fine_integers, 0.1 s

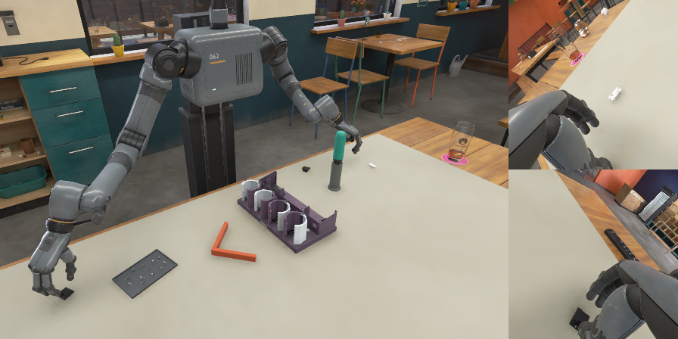R 418 -684 45, 0 0 -100, 56 -83 0, 31, tips 17 23 124, 26 71 124, 6 71 125, -13 40 67. L 321 433 49, 1 0 -100, -48 -87 0, 46, tips 17 -15 123, 26 -78 125, 6 -78 125, -13 -40 67. Base. Camera 1192 -603 731, -72 47 -51, 55 84 -1
41804,-68447,4454,-30017,-9199,-46,3141,1673,2289,12350,2571,7087,12434,560,7074,12460,-1311,4032,6673,32106,43299,4914,-30391,7849,-87,4638,1672,-1532,12339,2639,-7818,12478,560,-7821,12475,-1309,-4017,6704,0,0,0

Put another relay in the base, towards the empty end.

41802,-68436,4348,-30014,-9200,-47,3151,1681,2279,12350,2534,7094,12431,560,7078,12456,-1352,4058,6658,32099,43311,4909,-30392,7847,-88,4641,1682,-1539,12340,2597,-7839,12478,560,-7837,12480,-1315,-4017,6714,0,-1,-3
